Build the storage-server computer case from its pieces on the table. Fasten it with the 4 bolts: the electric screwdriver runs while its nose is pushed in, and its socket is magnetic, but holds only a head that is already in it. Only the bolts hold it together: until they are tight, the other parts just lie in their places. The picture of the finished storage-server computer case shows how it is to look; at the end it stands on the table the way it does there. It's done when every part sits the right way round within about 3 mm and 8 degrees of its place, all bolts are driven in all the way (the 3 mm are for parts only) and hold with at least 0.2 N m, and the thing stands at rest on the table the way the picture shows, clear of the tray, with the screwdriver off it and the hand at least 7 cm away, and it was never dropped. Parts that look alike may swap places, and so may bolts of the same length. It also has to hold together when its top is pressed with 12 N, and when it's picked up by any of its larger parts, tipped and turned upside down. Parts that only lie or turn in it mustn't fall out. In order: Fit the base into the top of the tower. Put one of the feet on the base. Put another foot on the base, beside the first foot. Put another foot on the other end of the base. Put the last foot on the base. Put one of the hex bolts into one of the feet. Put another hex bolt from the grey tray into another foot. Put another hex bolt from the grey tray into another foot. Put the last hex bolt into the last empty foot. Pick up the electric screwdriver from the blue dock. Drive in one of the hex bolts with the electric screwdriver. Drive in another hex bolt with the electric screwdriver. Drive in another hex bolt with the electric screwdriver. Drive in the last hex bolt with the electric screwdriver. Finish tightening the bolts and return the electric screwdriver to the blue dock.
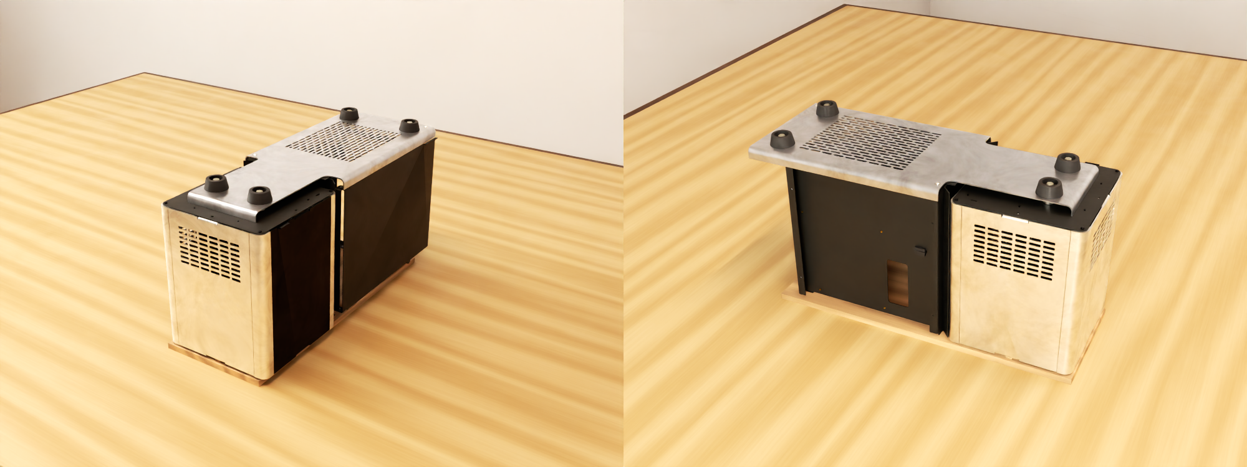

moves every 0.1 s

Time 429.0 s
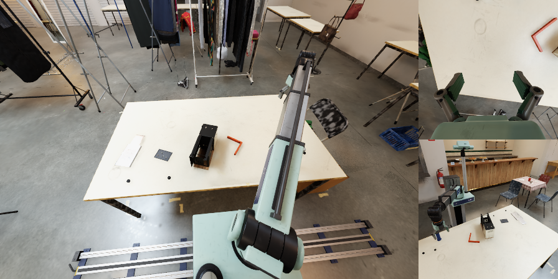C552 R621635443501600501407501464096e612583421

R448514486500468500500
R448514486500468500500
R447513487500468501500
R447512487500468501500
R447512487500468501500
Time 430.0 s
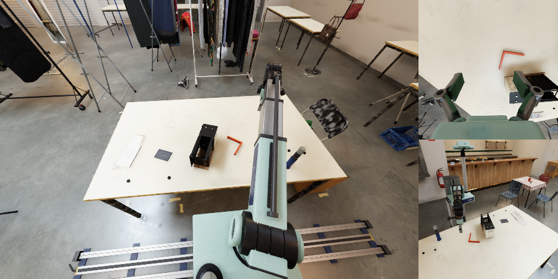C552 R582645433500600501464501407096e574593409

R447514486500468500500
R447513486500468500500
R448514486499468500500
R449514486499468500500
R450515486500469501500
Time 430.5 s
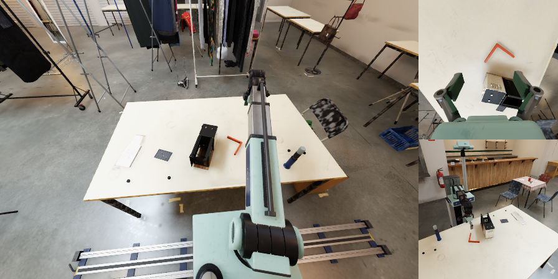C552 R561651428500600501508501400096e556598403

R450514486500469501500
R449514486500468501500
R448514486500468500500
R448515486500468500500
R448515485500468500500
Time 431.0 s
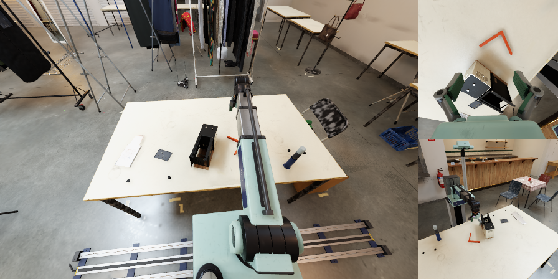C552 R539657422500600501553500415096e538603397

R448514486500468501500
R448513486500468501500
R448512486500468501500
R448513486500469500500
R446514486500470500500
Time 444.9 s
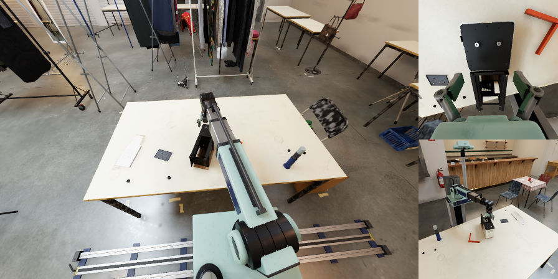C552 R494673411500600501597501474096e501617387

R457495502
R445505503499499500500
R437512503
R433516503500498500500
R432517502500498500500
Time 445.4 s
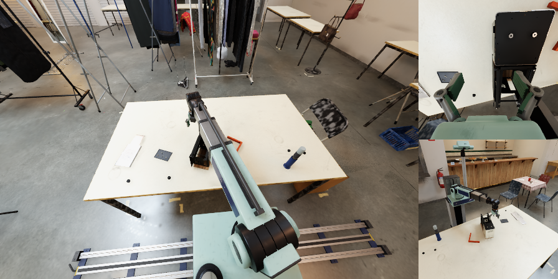C552 R476673412500600500597500475096e483618389

R432516502
R432516502500498500500
R433516503
R432517503500498500500
R432516503
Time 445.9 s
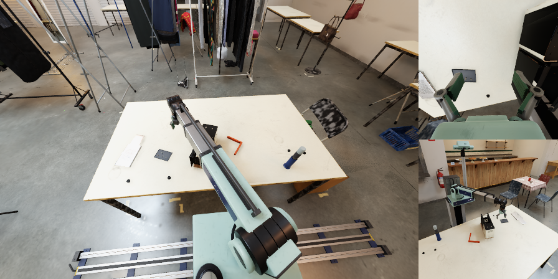C552 R447680413500600500597500477096e459623392

R431517502500498501500
R432517502
R433517503500498501500
R434516503
R434516502499498500500
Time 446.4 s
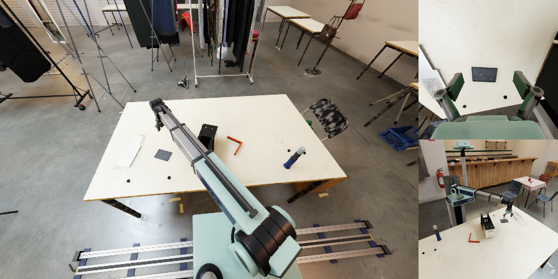C552 R420687414500600500598500480096e434629394

R433516501
R432517502500498500500
R432517504500498500500
R432518505
R432518506500498500500
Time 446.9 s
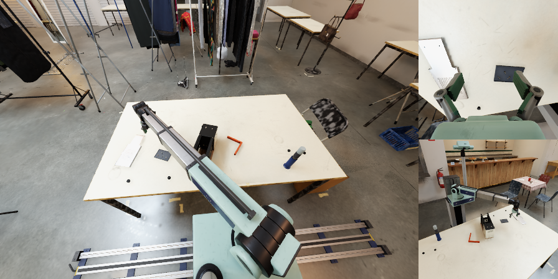C552 R393694415501600499598499482096e409635398

R433518505
R434517504500498501500
R433516504
R435517503500498501500
R439520502
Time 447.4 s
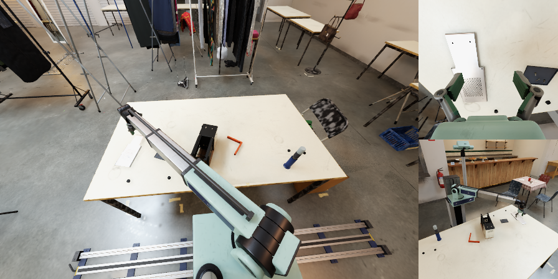C552 R367700417500600499599500484096e384641401

R449523501
R464524501
R477523500
R489517500
R495511500
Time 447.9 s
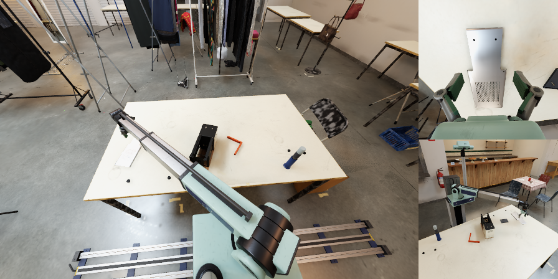C552 R353708418500600499599500485096e371649402

hold
R499502500
hold
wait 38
R500502500
R500506500
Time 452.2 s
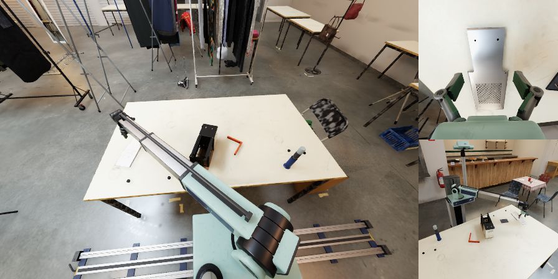C552 R352710418500600499599500485096e370650402

R500512500
R499518500
R499522499
R499525499
R499524499
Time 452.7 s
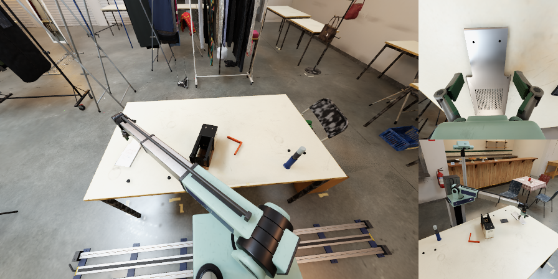C552 R352716418500600499599500485096e370656402

R499522500
R499516500
R500511500
hold
hold
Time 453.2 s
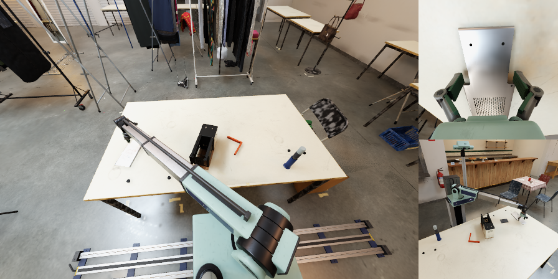C552 R351723417500600499599500485096e370662402

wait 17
R500500500500500500460
R500500500500500500460
R500500500500500500460
hold
R500501500500500500490
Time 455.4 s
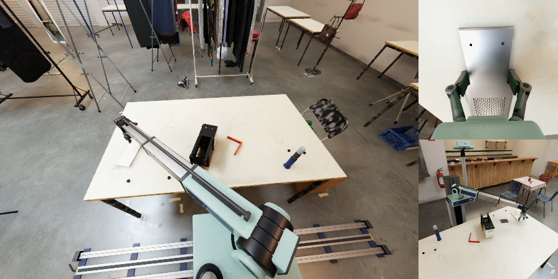C552 R351723417500600499599500485076e370662402

R499501500500500500490
R499501500500500500490
R499501500500500500490
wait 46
R500501500
R500499500
R501494500
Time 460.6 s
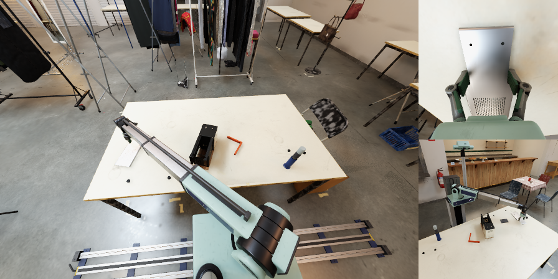C552 R351723417500600499599500485075e370662402

R505483500
R511470499
R522460499500501500500
R532455499
R544457499
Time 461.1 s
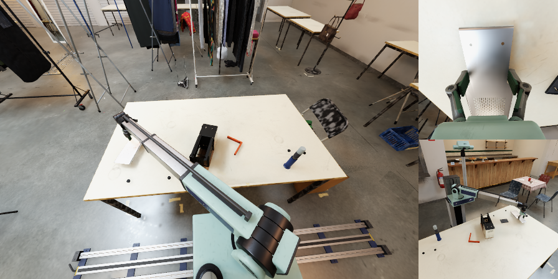C552 R357712417500600500599500485075e375652401

R553463498499501500500
R560470497499502500500
R564475496
R566478496
R566479496500501500500
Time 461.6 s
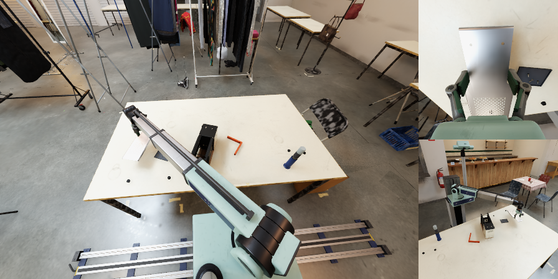C552 R380700416499600499599500483075e397641399

R567479495500502500500
R567480494
R567481494
R567481495500501499500
R567481495500502499500
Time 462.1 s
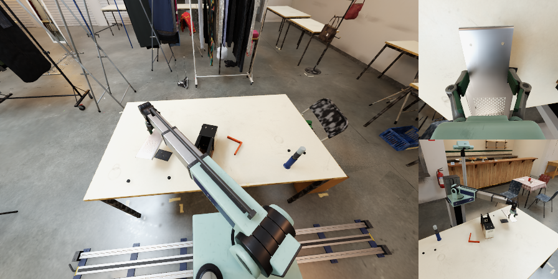C552 R404693414499600499598501481075e422634395

R567480495
R567480494
R567481494499501500500
R567481494499502500500
R567481495
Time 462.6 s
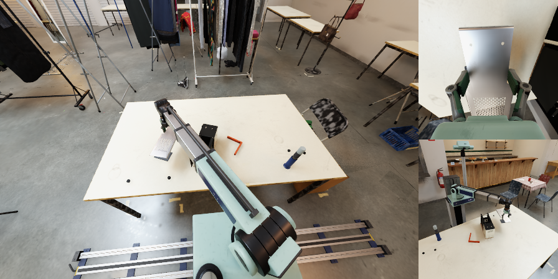C552 R430685412500600499598500479075e447627392

R568481496
R567482496500501500500
R567481496
R566480496500502499500
R567479495500502499500
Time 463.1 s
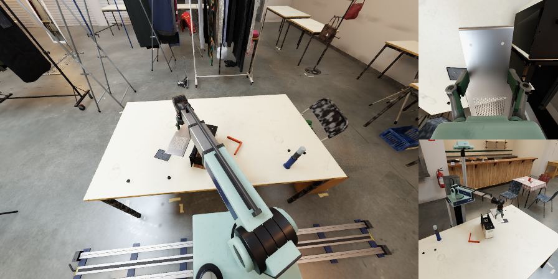C552 R459677410499600499597501477075e471620389

R567481495
R567485495500502500500
R565491496
R558506497
R548519497
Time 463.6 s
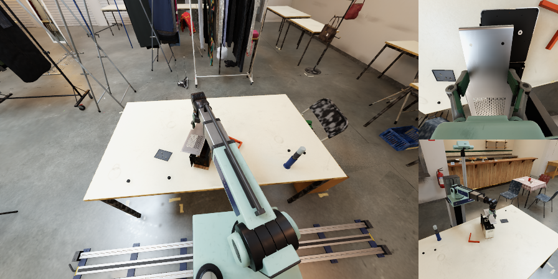C552 R485672408499600500597501475075e493616386

R533527498499501499500
R521526499
R510520500
R505513500500500500500
R502506500
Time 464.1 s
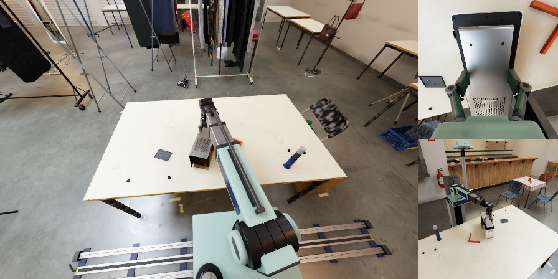C552 R494681408500600499597500474075e501624385

hold
hold
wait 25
R500500500
R500501500501500500500
R500502501
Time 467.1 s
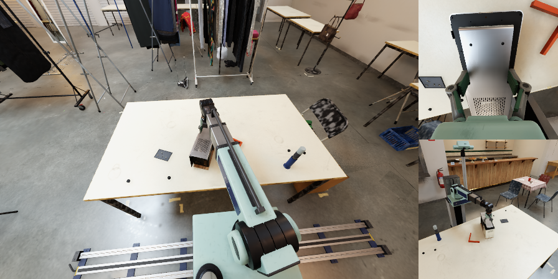C552 R494682408500600500597500475075e501625385

R500503501
R500502501501500500500
hold
hold
hold
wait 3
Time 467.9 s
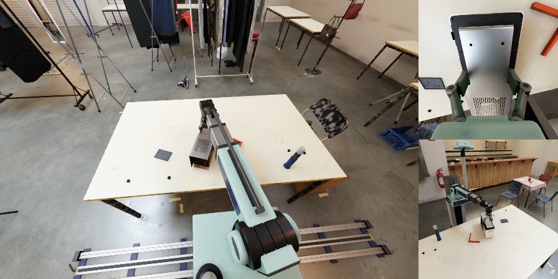C552 R494683408500600501597500475075e501625384

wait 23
R500500499
R501500499
hold
hold
hold
hold
hold
hold
hold
hold
hold
R500501500
R500503500
R500505500
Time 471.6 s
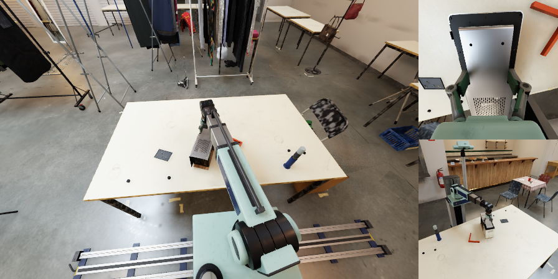C552 R495683408500600501597500475075e501626384

hold
hold
R500501500
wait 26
R499500500
R499501500
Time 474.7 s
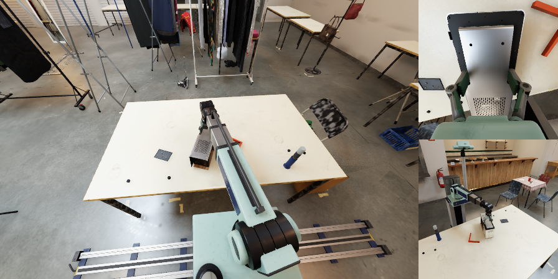C552 R495684408500600501597500475075e501627384

R500502500
R500503500
R500503500
hold
R499502500
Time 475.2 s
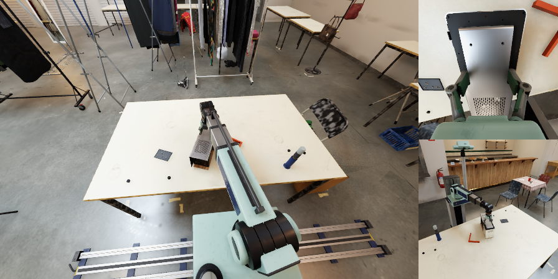C552 R495685408500600501597500475075e501627384

R499501499
hold
hold
R500501500
R500501501
hold
hold
hold
R500501500501501500500
hold
hold
hold
hold
R500501500501500500500
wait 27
R500500500
R500499500
R500497500
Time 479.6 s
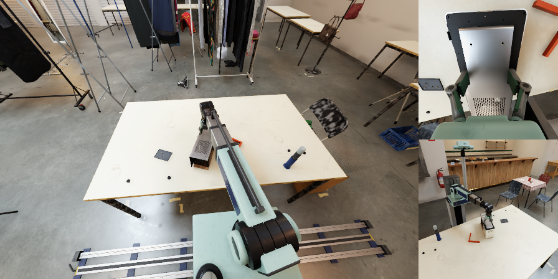C552 R495686408500600500597500475075e501628384

hold
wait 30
R501500499
hold
R501501500
R500502500
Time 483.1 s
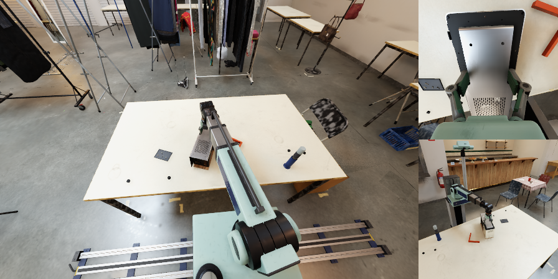C552 R495685408500600501597500474075e501627384

hold
R499502500
hold
hold
R499501499
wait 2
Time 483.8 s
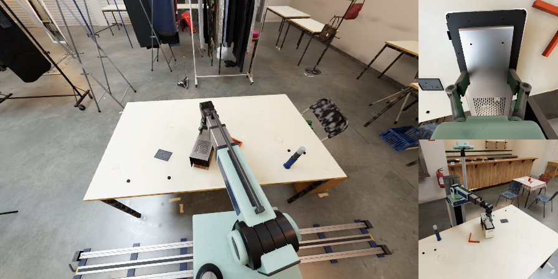C552 R494686408500600500597500475075e501628384

R500501500
R500501502
hold
hold
R500501500500501500500
R500501499
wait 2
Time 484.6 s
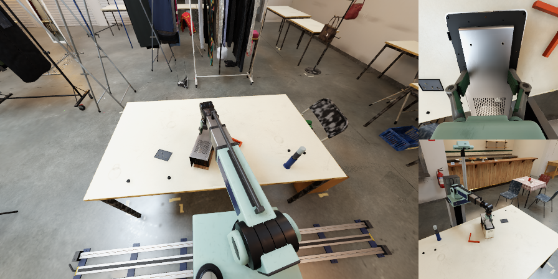C552 R495686408500600501597500475075e501628384

hold
R499501500499500500500
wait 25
R500501499500500500520
hold
hold
hold
hold
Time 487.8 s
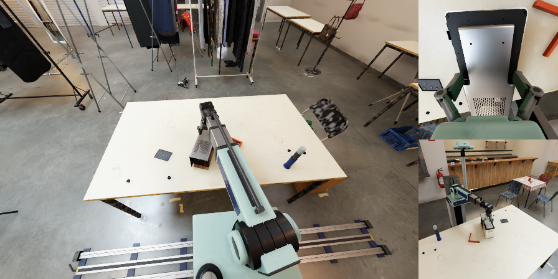C552 R494686408500600501597500475095e501628384

R500500501
hold
hold
R500500500
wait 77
R500498500
R499496499500500500460
R497487497500500500460
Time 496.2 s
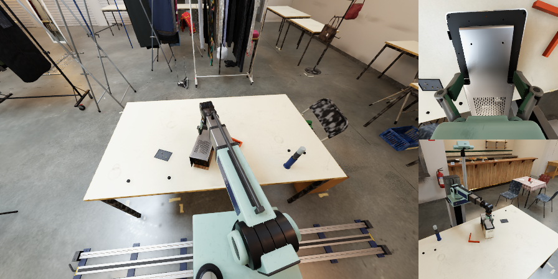C552 R494685408500600501597500475090e501628384

R493476495500501500460
R485469487500503500460
R474470476499506500483
R464478465499508500500
R506507506500499500500
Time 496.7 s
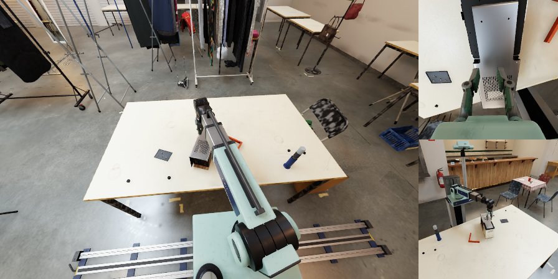C552 R486675400501600501595500469036e495619378

hold
hold
hold
hold
hold
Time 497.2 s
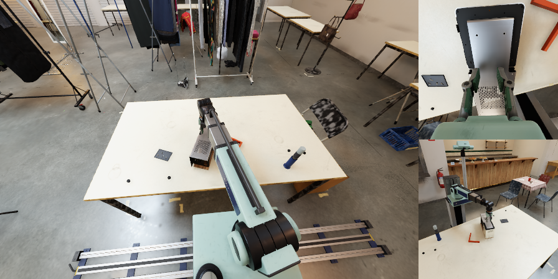C552 R492679406500600501596500473036e499622382

hold
hold
hold
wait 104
R500498499
R499495499
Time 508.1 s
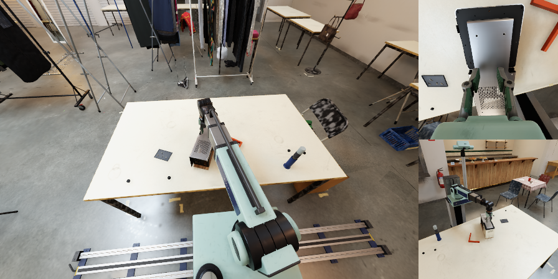C552 R492679406500600501596500473036e499622382

R496486497
R491476495500501500500
R479475488500504500500
R466481479500508500500
R454494471500510500500
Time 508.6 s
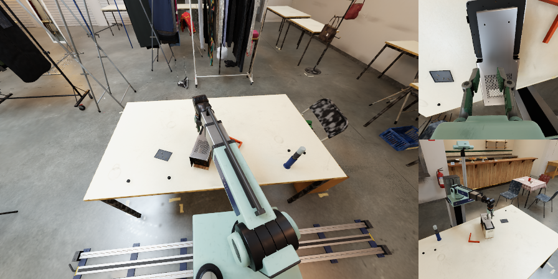C552 R485671402500600501595500468036e494616379

R448506465499510500500
R447516462499510500500
R448521460499510500500
R450523459500509500500
R452523457500509500500
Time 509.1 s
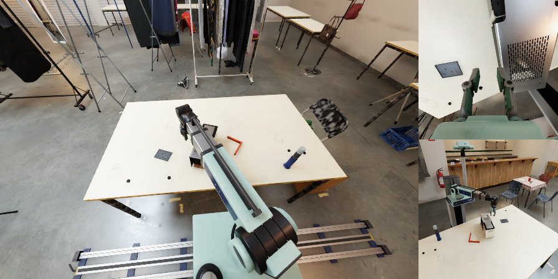C552 R464678387501600501590499456036e477620367

R453524456500509501500
R455524454499509501500
R457525453499509501500
R459525451499509500500
R461526450500509500500
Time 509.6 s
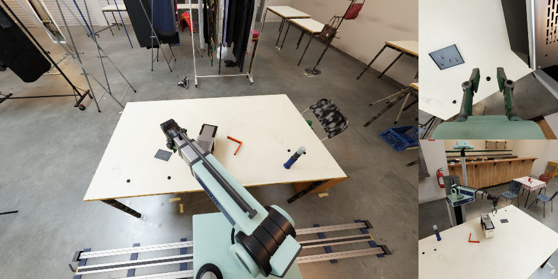C552 R447688368501600500583499445036e463628351

R464528449500509500500
R467532450500509501500
R470536452499510501500
R475542460499508501500
R481546469499507501500
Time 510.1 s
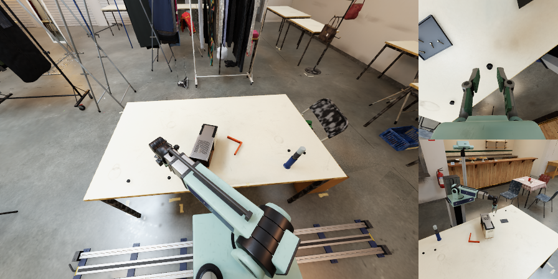C552 R435700351500600500577500436036e453639335

R487543479
R492536486500502500500
R495525491
R497516495
hold
